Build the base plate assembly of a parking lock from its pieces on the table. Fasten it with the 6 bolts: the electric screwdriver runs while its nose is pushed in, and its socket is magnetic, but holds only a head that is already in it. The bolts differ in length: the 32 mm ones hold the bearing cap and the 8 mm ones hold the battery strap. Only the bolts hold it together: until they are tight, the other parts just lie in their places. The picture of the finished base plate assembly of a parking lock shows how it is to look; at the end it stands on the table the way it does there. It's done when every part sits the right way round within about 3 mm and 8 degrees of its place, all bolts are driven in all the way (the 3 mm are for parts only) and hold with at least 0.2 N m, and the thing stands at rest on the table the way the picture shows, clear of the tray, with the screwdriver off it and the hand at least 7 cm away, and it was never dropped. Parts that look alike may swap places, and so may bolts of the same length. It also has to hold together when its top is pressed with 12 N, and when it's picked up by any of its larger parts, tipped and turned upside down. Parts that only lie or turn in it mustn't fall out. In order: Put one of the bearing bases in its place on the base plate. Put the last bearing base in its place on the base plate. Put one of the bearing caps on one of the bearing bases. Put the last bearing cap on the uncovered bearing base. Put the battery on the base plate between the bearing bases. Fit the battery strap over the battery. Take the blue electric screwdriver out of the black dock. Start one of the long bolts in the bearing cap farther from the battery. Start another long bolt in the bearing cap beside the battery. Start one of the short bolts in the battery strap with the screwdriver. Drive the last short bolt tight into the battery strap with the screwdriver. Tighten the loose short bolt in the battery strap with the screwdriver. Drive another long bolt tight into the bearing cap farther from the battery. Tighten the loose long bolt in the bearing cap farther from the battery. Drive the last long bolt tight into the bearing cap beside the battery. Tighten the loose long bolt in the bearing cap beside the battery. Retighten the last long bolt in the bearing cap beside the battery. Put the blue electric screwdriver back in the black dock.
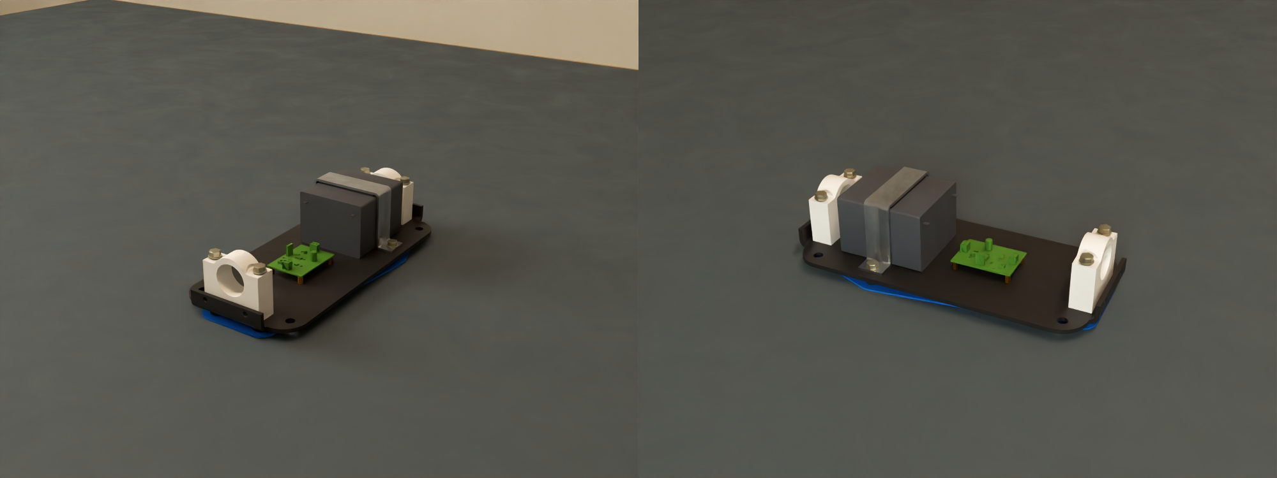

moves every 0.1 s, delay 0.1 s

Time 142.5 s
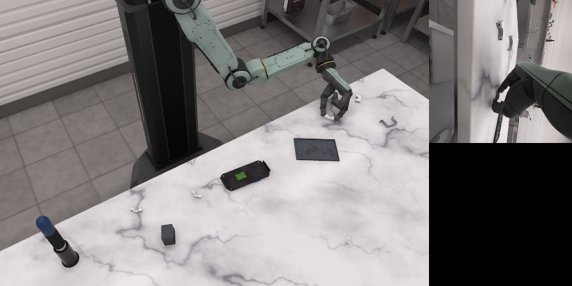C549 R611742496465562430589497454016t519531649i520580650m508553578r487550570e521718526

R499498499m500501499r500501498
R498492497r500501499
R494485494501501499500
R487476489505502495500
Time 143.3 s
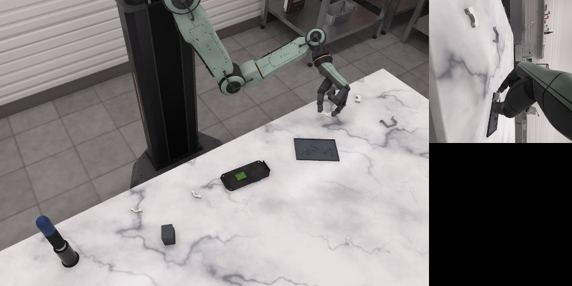C549 R603730489470573439586493450017t519531649i520580650m508554576r487551568e515722522

R473490475511506488500
R475493476511506489500
R475495477511506489500
R476496478511506488500
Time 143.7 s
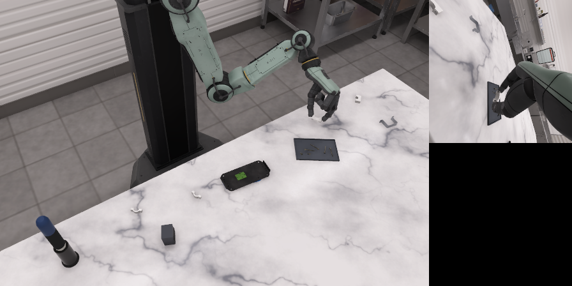C549 R591726479481587455580487441017t519531649i520580650m508554576r487551568e505726516

R476496478511506488500
R475497478511505489500
R475498478511505489500
R476499479511506488500
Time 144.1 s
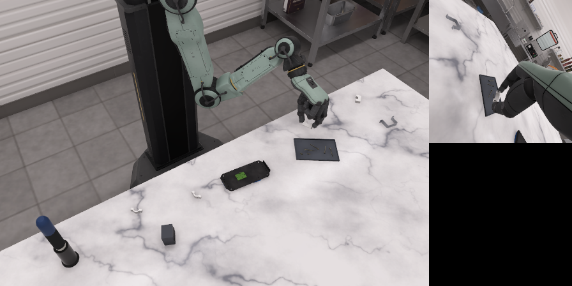C549 R581725470495596472572484432017t519531649i520580650m508554576r487551568e494728512

R477499479511506488500
R476500479511506488500
R475500479511506488500
R476501480510505488500
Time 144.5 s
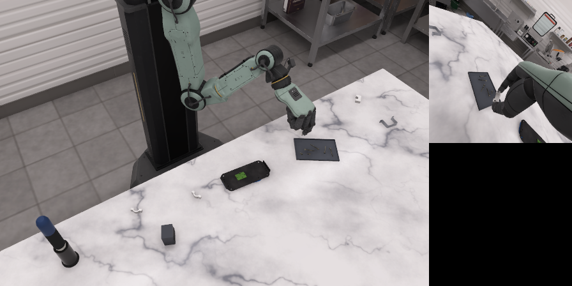C549 R571725462512599489563484424017t519531649i520580650m508554576r487551568e482730511

R477502481510505489500e481504509
R477503481510505490500
R477502480509505490500
R477502480509505490500
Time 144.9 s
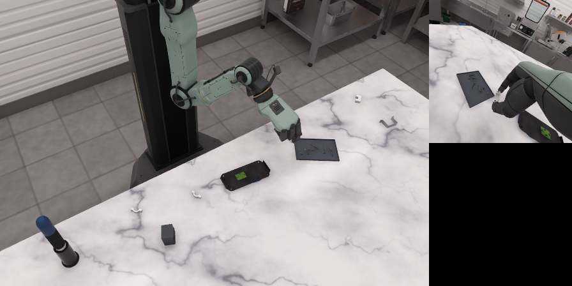C549 R561725454529596504554487417016t519531649i520580650m508554576r487551568e474731515

R478504480509505490500
R478505479508504491500
R477506479508504492500
R475508478508504492500
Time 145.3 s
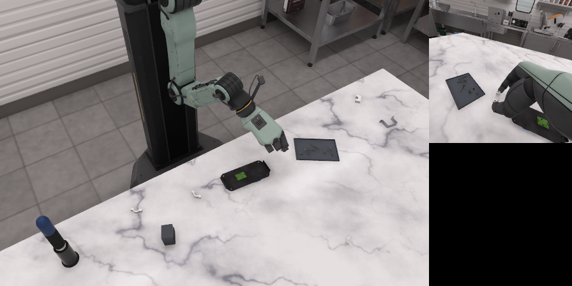C549 R552726445544589514547491412016t519531649i520580650m508554576r487551568e471731519

R476510479508504492500
R479514481507504493500
R484517485505503495500
R491516491
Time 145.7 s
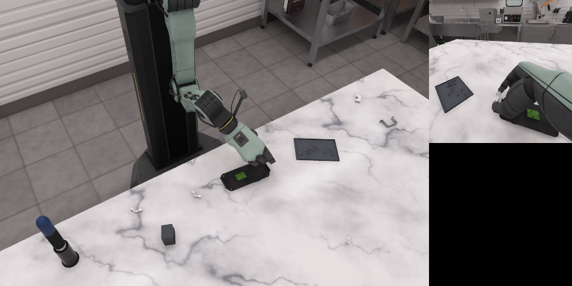C549 R542730437555580522541496409016t519531649i520580650m508554576r487551568e473731521

R497512496
R500506499
R500502500
hold
